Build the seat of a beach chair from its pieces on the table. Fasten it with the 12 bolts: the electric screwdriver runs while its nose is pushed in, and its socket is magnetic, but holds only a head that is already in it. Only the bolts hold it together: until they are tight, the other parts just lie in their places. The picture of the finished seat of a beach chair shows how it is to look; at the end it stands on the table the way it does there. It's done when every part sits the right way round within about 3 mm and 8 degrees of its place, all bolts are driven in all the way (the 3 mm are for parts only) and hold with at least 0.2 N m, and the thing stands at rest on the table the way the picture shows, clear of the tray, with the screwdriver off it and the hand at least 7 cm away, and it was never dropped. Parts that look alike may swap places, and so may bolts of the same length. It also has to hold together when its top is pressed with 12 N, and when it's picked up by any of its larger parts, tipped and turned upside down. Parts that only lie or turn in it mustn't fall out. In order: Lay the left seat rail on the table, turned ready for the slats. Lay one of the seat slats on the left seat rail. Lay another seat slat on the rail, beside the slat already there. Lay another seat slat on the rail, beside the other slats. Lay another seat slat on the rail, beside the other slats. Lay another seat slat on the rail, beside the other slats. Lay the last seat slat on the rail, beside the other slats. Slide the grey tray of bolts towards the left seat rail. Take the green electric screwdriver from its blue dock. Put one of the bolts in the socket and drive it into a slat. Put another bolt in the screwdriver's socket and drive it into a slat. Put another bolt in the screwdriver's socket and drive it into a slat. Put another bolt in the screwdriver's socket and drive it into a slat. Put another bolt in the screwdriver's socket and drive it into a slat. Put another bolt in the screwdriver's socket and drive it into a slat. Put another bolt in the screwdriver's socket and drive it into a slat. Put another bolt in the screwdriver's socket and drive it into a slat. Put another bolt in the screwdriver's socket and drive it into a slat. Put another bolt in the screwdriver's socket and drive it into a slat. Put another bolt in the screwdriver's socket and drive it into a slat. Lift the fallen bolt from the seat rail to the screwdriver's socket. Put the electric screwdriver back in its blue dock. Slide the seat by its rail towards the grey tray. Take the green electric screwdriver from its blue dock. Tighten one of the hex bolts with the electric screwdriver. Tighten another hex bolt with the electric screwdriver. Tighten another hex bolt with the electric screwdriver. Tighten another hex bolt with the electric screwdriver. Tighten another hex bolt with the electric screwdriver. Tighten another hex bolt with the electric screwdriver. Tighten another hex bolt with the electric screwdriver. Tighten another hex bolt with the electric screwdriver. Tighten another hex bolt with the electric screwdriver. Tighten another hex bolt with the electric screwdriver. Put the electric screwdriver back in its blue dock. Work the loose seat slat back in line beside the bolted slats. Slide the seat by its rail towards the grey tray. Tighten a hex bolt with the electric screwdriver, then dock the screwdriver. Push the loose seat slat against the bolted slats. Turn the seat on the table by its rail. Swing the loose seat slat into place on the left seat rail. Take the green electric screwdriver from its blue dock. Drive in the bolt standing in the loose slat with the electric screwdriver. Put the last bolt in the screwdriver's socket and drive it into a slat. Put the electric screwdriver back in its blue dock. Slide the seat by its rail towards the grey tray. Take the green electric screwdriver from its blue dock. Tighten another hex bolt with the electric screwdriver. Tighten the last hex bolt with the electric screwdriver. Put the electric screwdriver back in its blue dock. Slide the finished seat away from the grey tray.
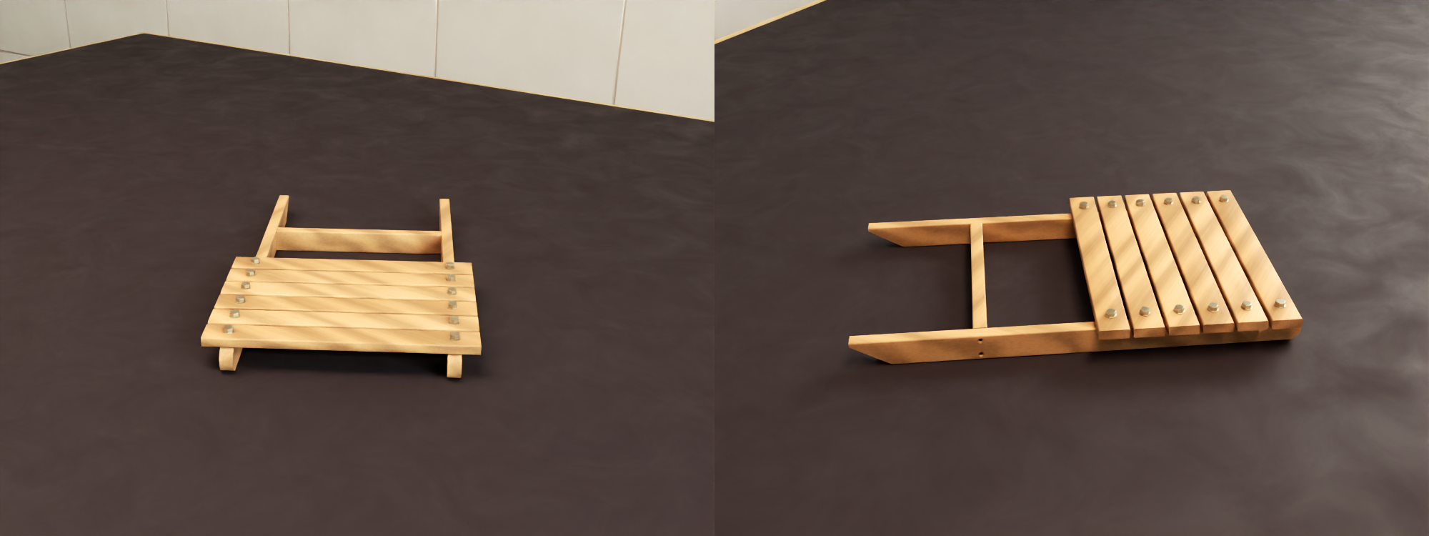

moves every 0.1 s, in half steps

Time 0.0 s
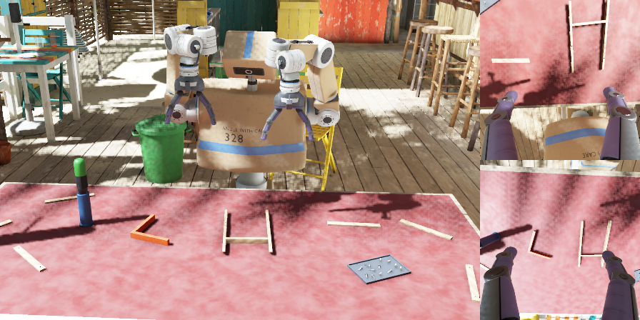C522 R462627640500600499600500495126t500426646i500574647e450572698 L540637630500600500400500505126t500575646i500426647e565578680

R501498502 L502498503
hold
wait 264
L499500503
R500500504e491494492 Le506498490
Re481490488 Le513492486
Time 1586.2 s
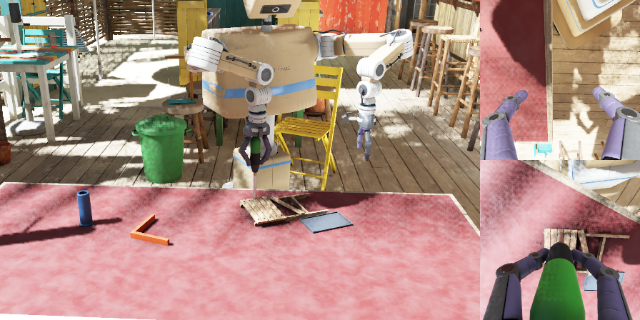C522 R515668657497600501594502534028t500477646i500522646e475573635 L616673694500600500499500600100t500558646i500442647e649580730

R497496506
R497496506
R497496506
R498498504
hold
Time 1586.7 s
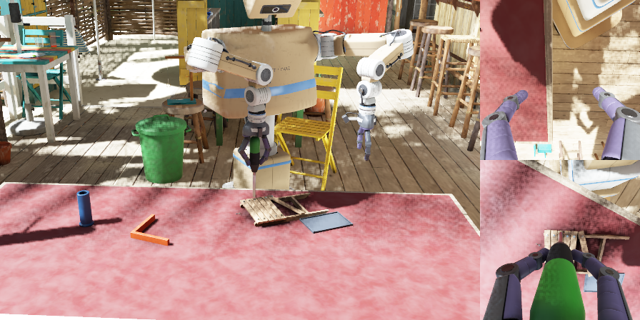C522 R514669658497600501594502534028t500477646i500522646e475574635 L616673694500600500499500600100t500558646i500442647e649580730

hold
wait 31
R501494497
R502494492
R503494489
R502496492
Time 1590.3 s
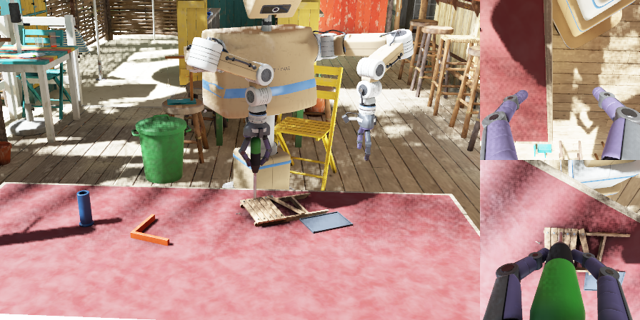C522 R515669656497600501594502534028t500477646i500522646e475574635 L616673694500600500499500600100t500558646i500442647e649580730

R501498497
R499500503
R498502504
R499502503
R498502501
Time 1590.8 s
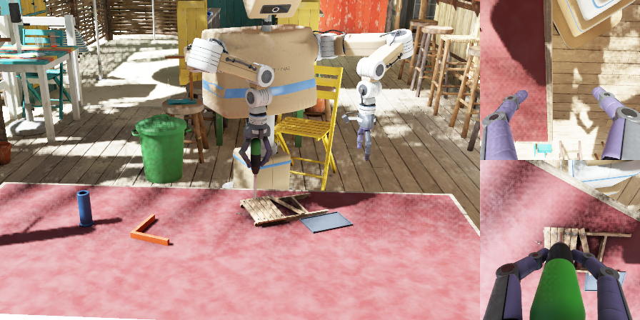C522 R515670656497600501594502534028t500477645i500522646e475574635 L616673694500600500499500600100t500558646i500442647e649580730

R499504503e504502500
R499508503
R499510503
hold
R498506504
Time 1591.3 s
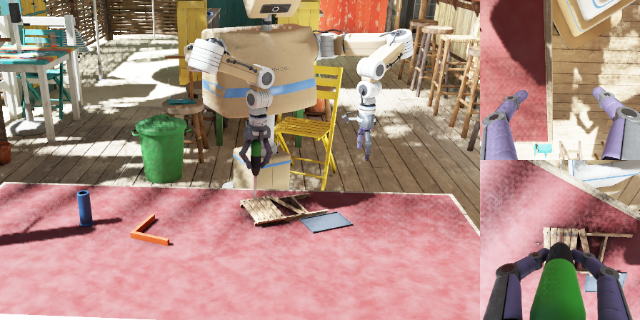C522 R515671656497600501594502534028t500477645i500522646e476575635 L616673694500600500499500600100t500558646i500442647e648580730

hold
R498504501
R498504501
hold
R497504502
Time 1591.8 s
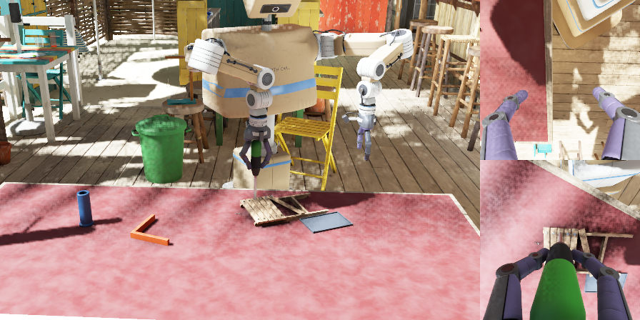C522 R515671656497600501594502534028t500477645i500522646e476575635 L616673694500600500499500600100t500558646i500442647e648580730

hold
hold
hold
hold
hold
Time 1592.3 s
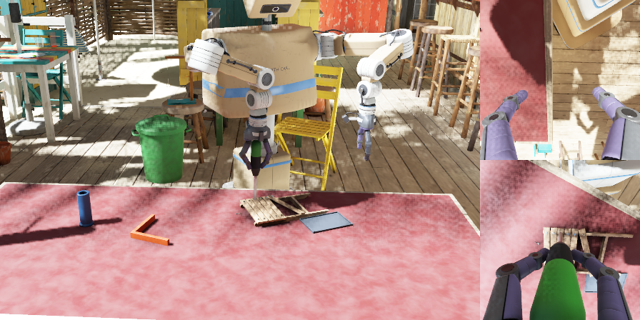C522 R515671656497600501594502534028t500477645i500522646e475575635 L616673694500600500499500600100t500558646i500442647e648580730

hold
hold
hold
hold
hold
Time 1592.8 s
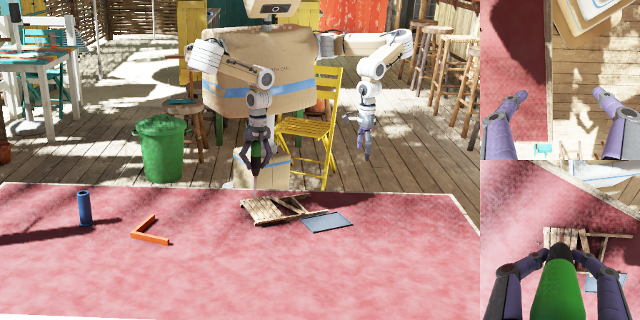C522 R515671656497600501594502534028t500477645i500522646e475575635 L616673694500600500499500600100t500558646i500442647e648580730

hold
hold
hold
hold
hold
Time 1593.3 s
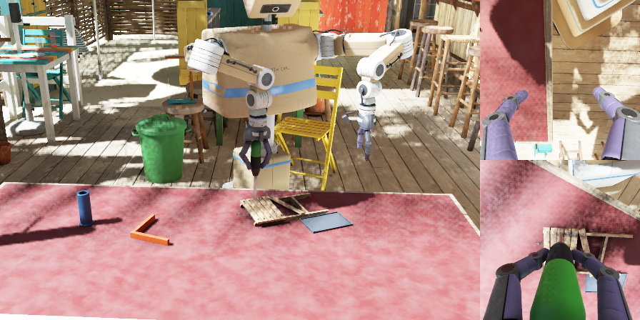C522 R515671656497600501594502534028t500477645i500522646e475575635 L616673694500600500499500600100t500558646i500442647e648580730

hold
hold
hold
hold
hold
hold
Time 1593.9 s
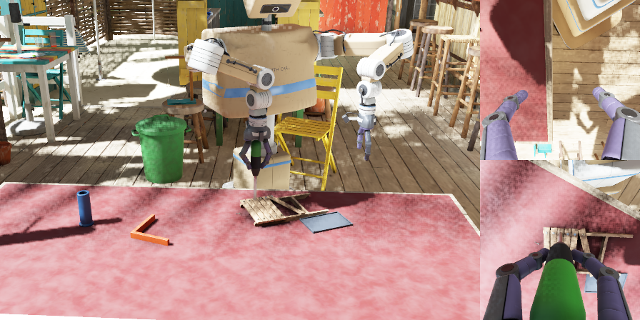C522 R515671656497600501594502534028t500477645i500522646e475575635 L616673694500600500499500600100t500558646i500442647e648580730

hold
hold
hold
hold
hold
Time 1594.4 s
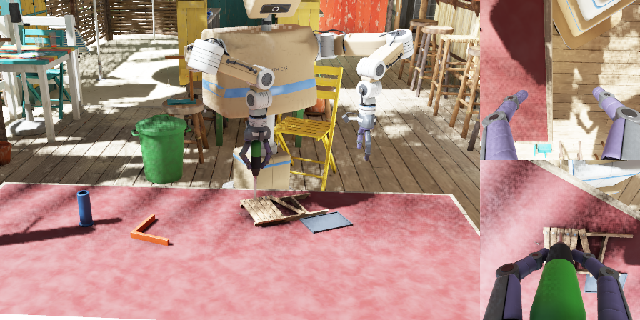C522 R515671656497600501594502534028t500477645i500522646e475575635 L616673694500600500499500600100t500558646i500442647e648580730

hold
hold
hold
hold
hold
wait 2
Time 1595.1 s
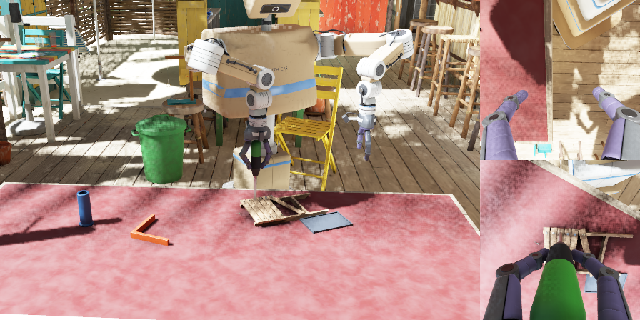C522 R515671656497600501594502534028t500477645i500522646e475575635 L616673694500600500499500600100t500558646i500442647e648580730

hold
hold
hold
hold
hold
hold
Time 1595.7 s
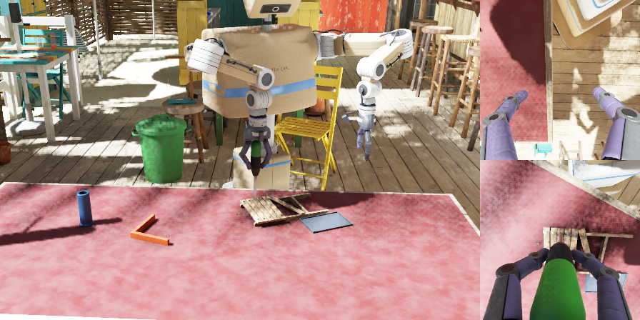C522 R515671656497600501594502534028t500477645i500522646e475575635 L616673694500600500499500600100t500558646i500442647e648580730

hold
hold
hold
hold
hold
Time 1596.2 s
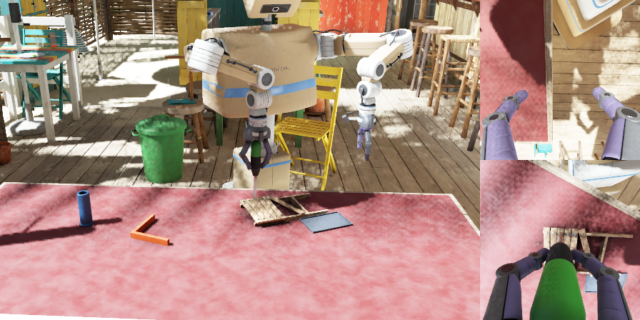C522 R515671656497600501594502534028t500477645i500522646e475575635 L616673694500600500499500600100t500558646i500442647e648580730

hold
hold
hold
hold
hold
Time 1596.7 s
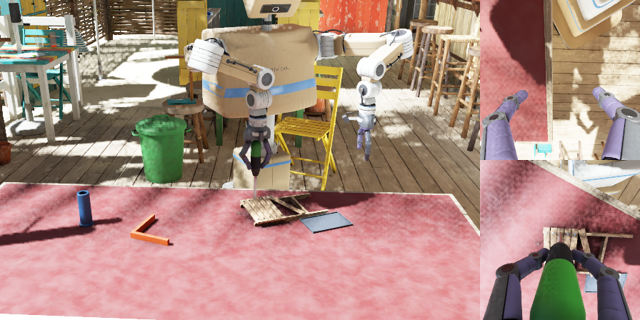C522 R515671656497600501594502534028t500477645i500522646e475575635 L616673694500600500499500600100t500558646i500442647e648580730

hold
hold
hold
hold
hold
hold
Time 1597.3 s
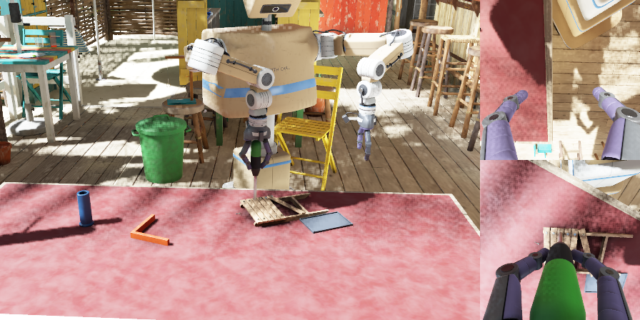C522 R515671656497600501594502534028t500477645i500522646e475575635 L616673694500600500499500600100t500558646i500442647e648580730

hold
hold
hold
hold
hold
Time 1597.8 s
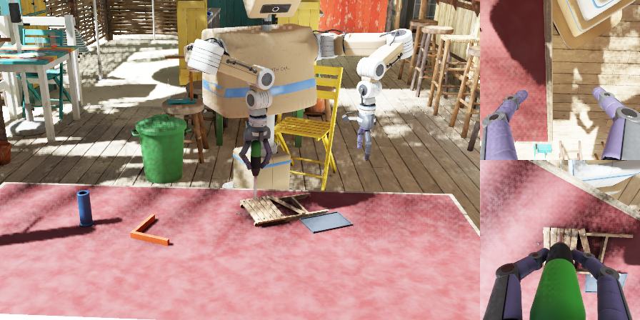C522 R515671656497600501594502534028t500477645i500522646e475575635 L616673694500600500499500600100t500558646i500442647e648580730

hold
hold
hold
hold
hold
hold
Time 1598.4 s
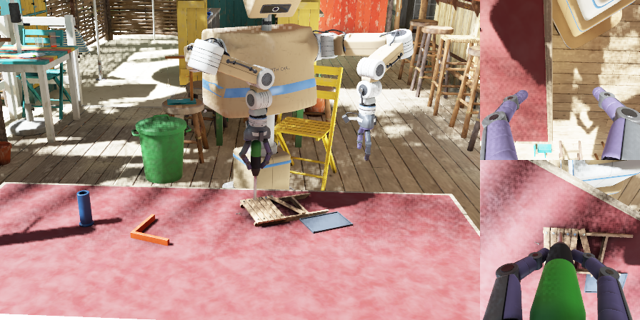C522 R515671656497600501594502534028t500477645i500522646e475575635 L616673694500600500499500600100t500558646i500442647e648580730

hold
hold
hold
hold
hold
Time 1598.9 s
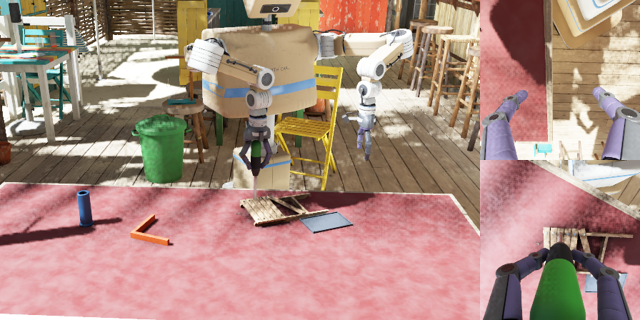C522 R515671656497600501594502534028t500477645i500522646e475575635 L616673694500600500499500600100t500558646i500442647e648580730

hold
hold
hold
hold
hold
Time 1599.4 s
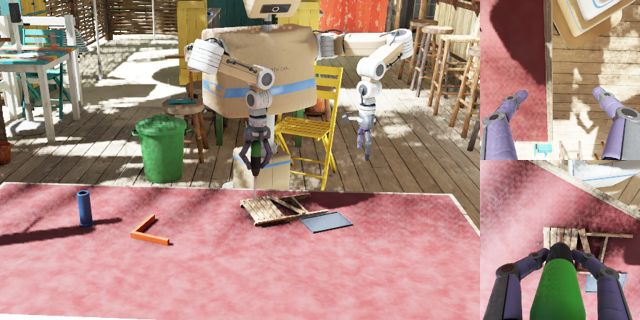C522 R515671656497600501594502534028t500477645i500522646e475575635 L616673694500600500499500600100t500558646i500442647e648580730

hold
hold
hold
hold
hold
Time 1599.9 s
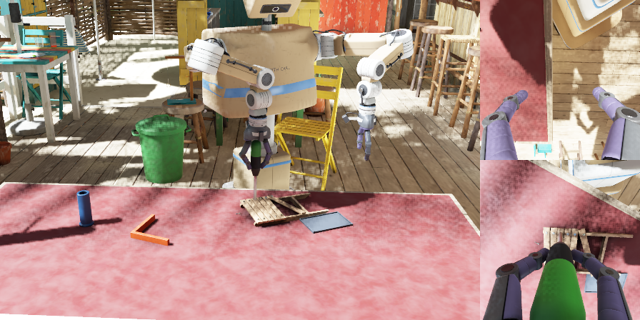C522 R515671656497600501594502534028t500477645i500522646e475575635 L616673694500600500499500600100t500558646i500442647e648580730

hold
hold
hold
hold
hold
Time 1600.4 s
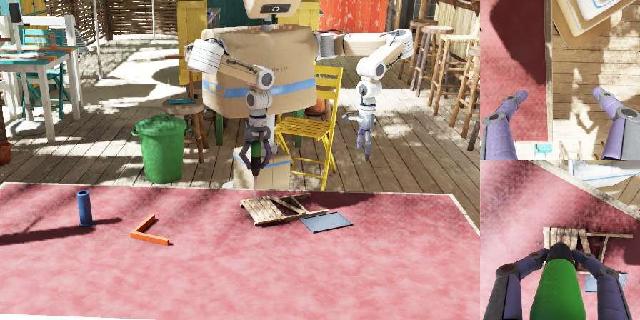C522 R515671656497600501594502534028t500477645i500522646e475575635 L616673694500600500499500600100t500558646i500442647e648580730

hold
hold
hold
hold
hold
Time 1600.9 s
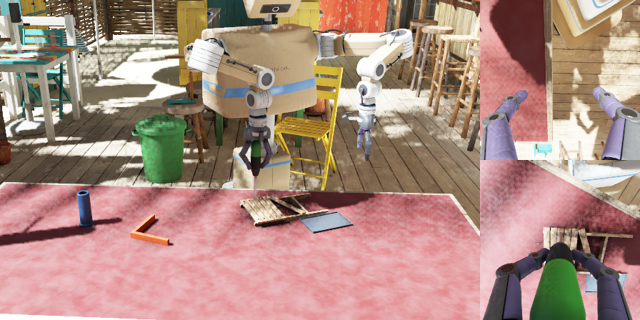C522 R515671656497600501594502534028t500477645i500522646e475575635 L616673694500600500499500600100t500558646i500442647e648580730

hold
hold
hold
hold
hold
hold
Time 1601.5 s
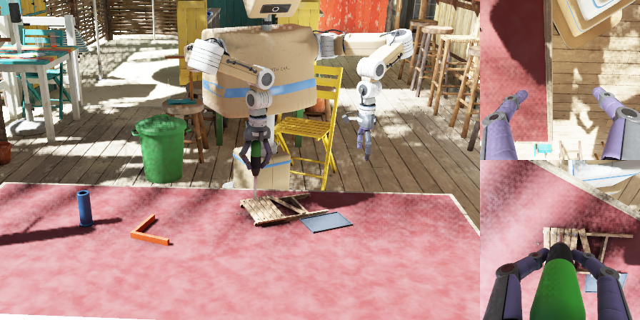C522 R515671656497600501594502534028t500477645i500522646e475575635 L616673694500600500499500600100t500558646i500442647e648580730

hold
R497496502
R495492499503500498500
R488496484515500494500
R481500467527500487500
R476504458534500483500
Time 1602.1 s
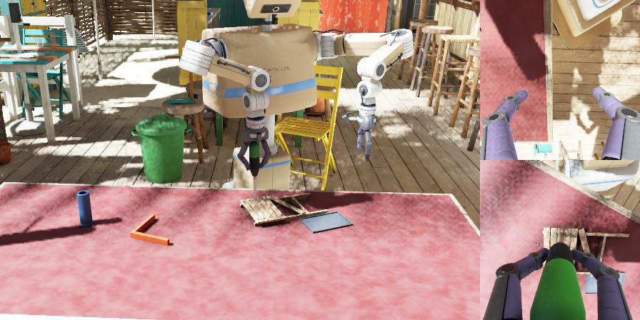C522 R514671652502599511594494534028t500477645i500522646e466577634 L616673694500600500499500600100t500558646i500442647e649580730

R476508458536500482500
R476512458535500484500
R479512464531500486500
R488504479518500492500
R495494496505500497500
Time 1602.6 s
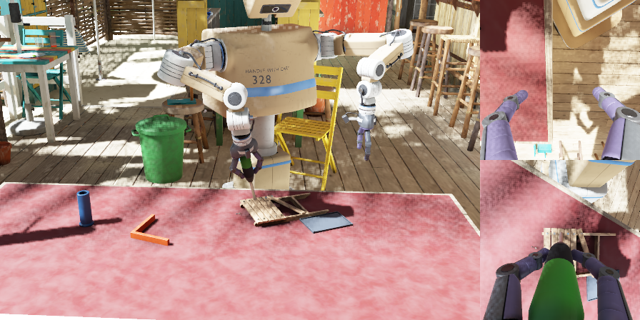C522 R509673643515591538592473529028t500477646i500522646e453583634 L616673694500600500499500600100t500558646i500442647e649580730

R500484504e504486500
R502474503
R509466495491500505500
R517466486483500510500
R535472468470500515500
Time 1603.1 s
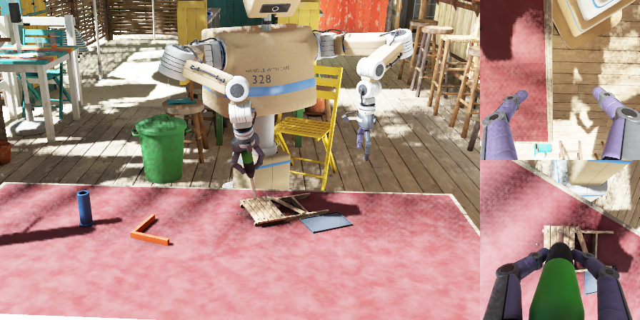C522 R510668642512594533592477531028t500477646i500522646e455578634 L616673694500600500499500600100t500558646i500442647e648580730

R550482455460500519500
R556488449458500520500
R554490453463500517500
R543496459476500511500
R533500465487502505500
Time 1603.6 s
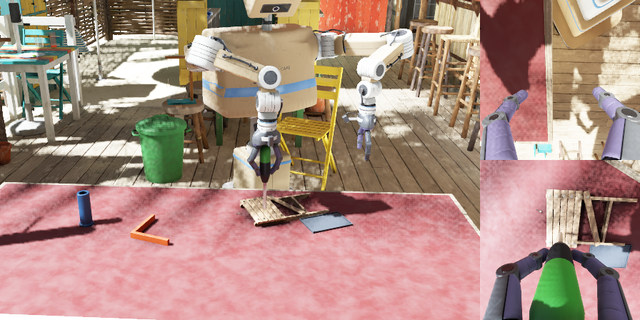C522 R522666630499600505594500534028t500477646i500522646e476573636 L616673694500600500499500600100t500558646i500442647e648580730

R521508476
R510512490
R502508496
hold
hold
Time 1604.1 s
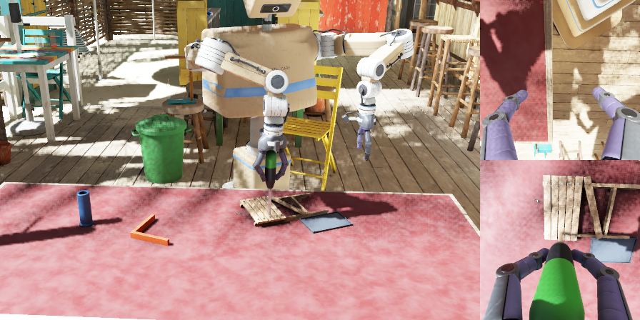C522 R526668625497600501594502533028t500477646i500522646e481575636 L616673694500600500499500600100t500558646i500442647e649580730

hold
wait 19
R499496498
R500496493
R502496492
R502496496
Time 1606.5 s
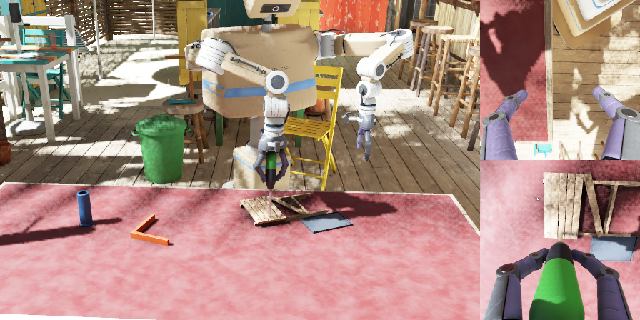C522 R526669623497600501594502533028t500477646i500522646e482575636 L616673694500600500499500600100t500558646i500442647e649580730

R502498499
R501500502
R499500503
R498502504
R497502502
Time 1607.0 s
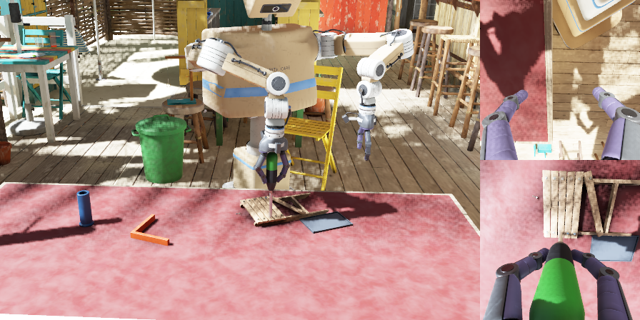C522 R527670623497600501594502533028t500477646i500522646e482576636 L616673694500600500499500600100t500558646i500442647e649580730

R498504501
R498508501
R498510501
R498508501
hold
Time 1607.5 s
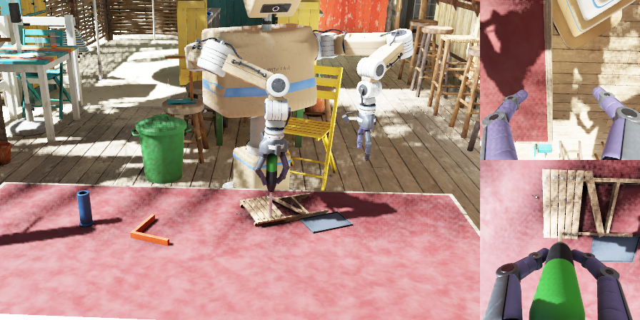C522 R527671623497600501594502533028t500477646i500522646e483576636 L616673694500600500499500600100t500558646i500442647e648580730

hold
hold
Re505500501
R498506504
hold
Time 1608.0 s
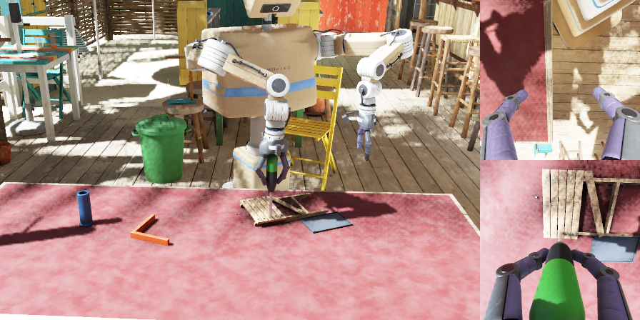C522 R527671623497600501594502533028t500477646i500522646e483576636 L616673694500600500499500600100t500558646i500442647e648580730

R498504501
R498504501
hold
hold
R498504501
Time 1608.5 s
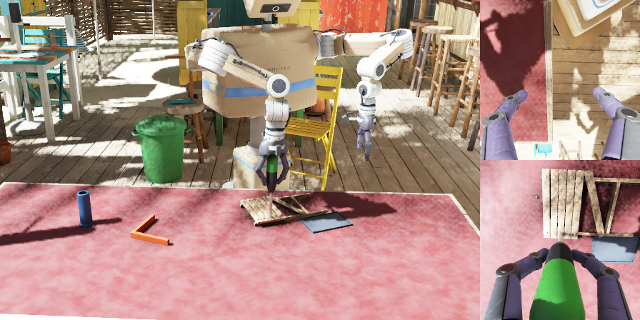C522 R527671623497600501594502533028t500477646i500522646e483576636 L616673694500600500499500600100t500558646i500442647e648580730

hold
hold
hold
hold
hold
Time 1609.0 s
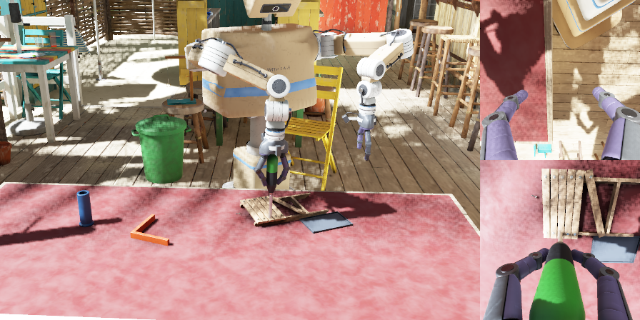C522 R527671623497600501594503533028t500477646i500522646e484576636 L616673694500600500499500600100t500558646i500442647e648580730

hold
hold
hold
hold
hold
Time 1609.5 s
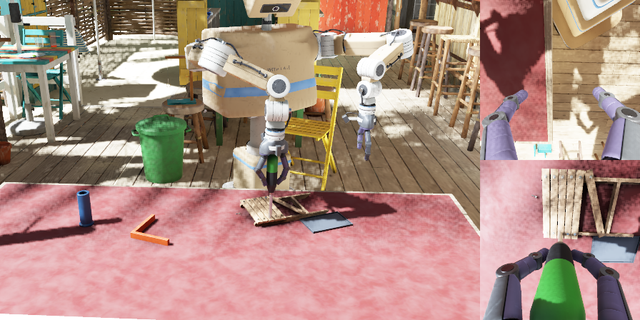C522 R527671623497600501594502533028t500477646i500522646e484576636 L616673694500600500499500600100t500558646i500442647e648580730

hold
hold
hold
hold
hold
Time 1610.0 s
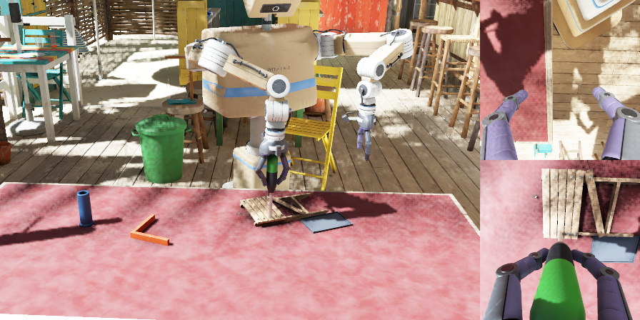C522 R527671623497600501594502533028t500477646i500522646e483576636 L616673694500600500499500600100t500558646i500442647e648580730

hold
hold
hold
hold
hold
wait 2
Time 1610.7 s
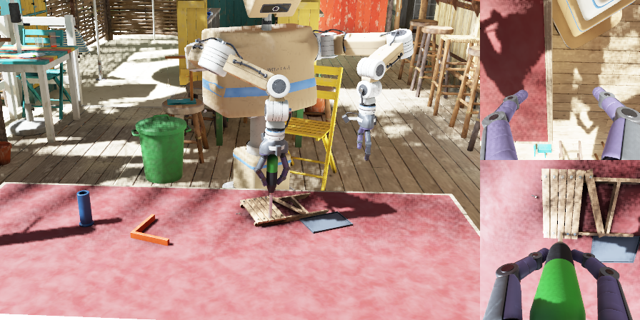C522 R527671623497600501594502533028t500477646i500522646e483576636 L616673694500600500499500600100t500558646i500442647e648580730

hold
hold
hold
hold
hold
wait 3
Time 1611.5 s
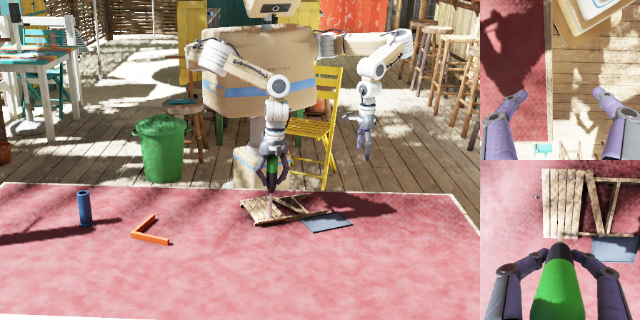C522 R527671623497600501594502533028t500477646i500522646e483576636 L616673694500600500499500600100t500558646i500442647e648580730

hold
hold
hold
hold
hold
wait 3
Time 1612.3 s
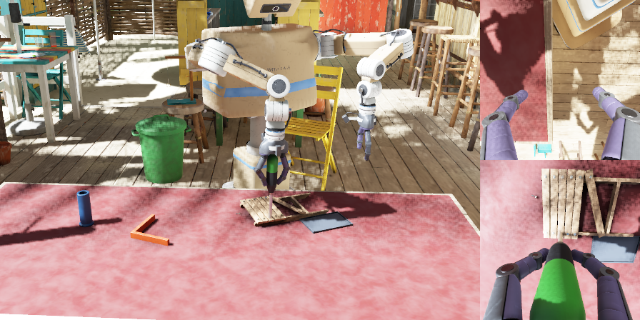C522 R527671623497600501594502533028t500477646i500522646e483576636 L616673694500600500499500600100t500558646i500442647e648580730

hold
hold
hold
hold
hold
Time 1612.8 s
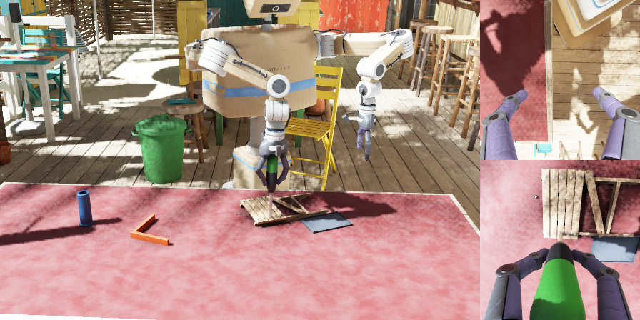C522 R527671623497600501594502533028t500477646i500522646e483576636 L616673694500600500499500600100t500558646i500442647e648580730

hold
hold
hold
hold
hold
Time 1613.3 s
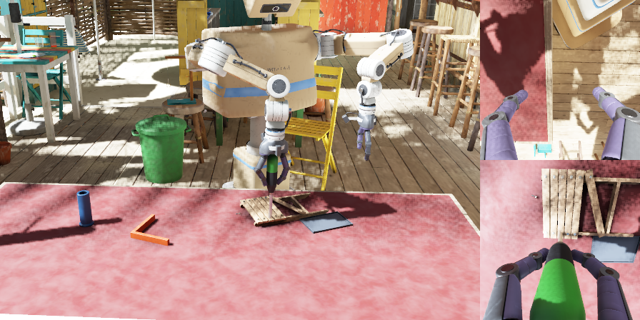C522 R527671623497600501594502533028t500477646i500522646e483576636 L616673694500600500499500600100t500558646i500442647e648580730

hold
hold
hold
hold
hold
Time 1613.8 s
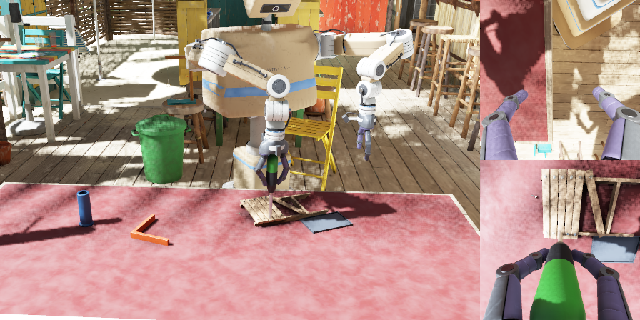C522 R527671623497600501594502533028t500477646i500522646e483576636 L616673694500600500499500600100t500558646i500442647e648580730

hold
hold
hold
hold
hold
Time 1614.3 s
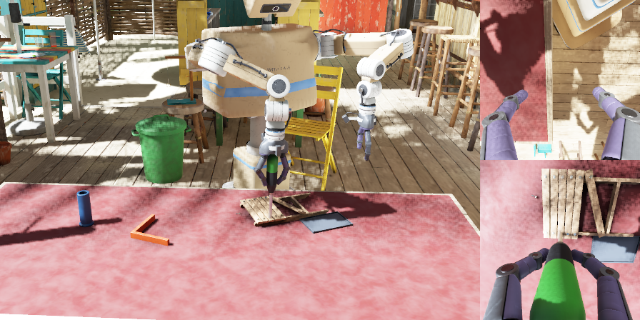C522 R527671623497600501594502533028t500477646i500522646e483576636 L616673694500600500499500600100t500558646i500442647e648580730

hold
Ri500462480
hold
hold
hold
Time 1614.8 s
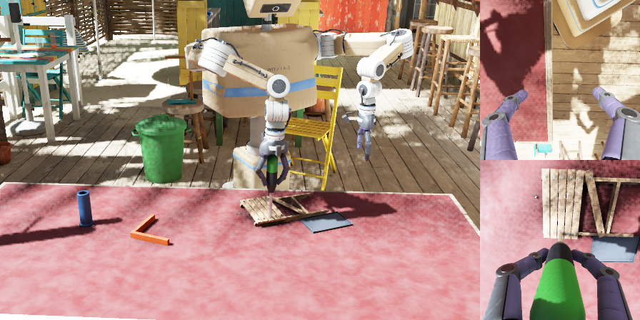C522 R527671623497600501594502533028t500477646i500522646e483576636 L616673694500600500499500600100t500558646i500442647e648580730

hold
hold
hold
hold
hold
hold
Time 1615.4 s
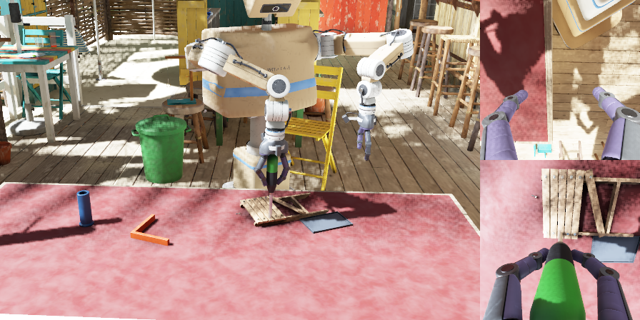C522 R527671623497600501594502533028t500477646i500522646e483576636 L616673694500600500499500600100t500558646i500442647e648580730

hold
hold
hold
hold
hold
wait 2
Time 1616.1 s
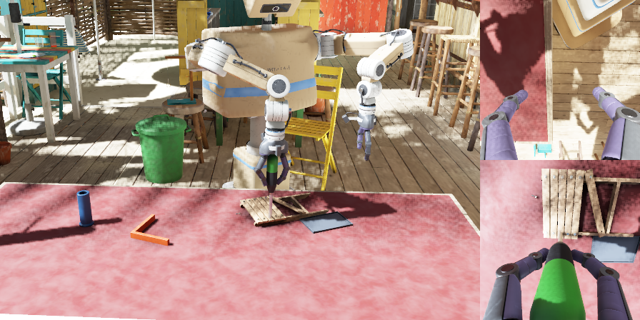C522 R527671623497600501594502533028t500477646i500522646e483576636 L616673694500600500499500600100t500558646i500442647e648580730

hold
hold
hold
hold
hold
